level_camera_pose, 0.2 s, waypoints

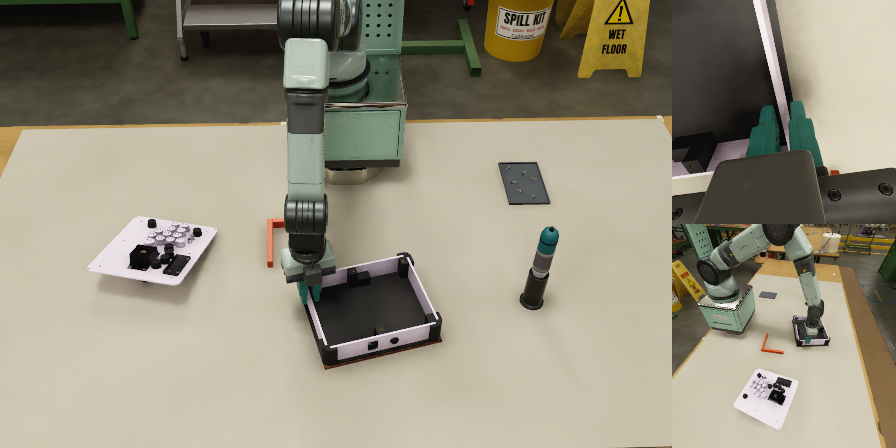R -55 1113 941, -1 100 2, -96 0 -27, 14. Camera 1168, 0 70 72, 100 0 0
R486778485499600502404500473014

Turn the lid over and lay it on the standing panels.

R485774486499600501404500471017
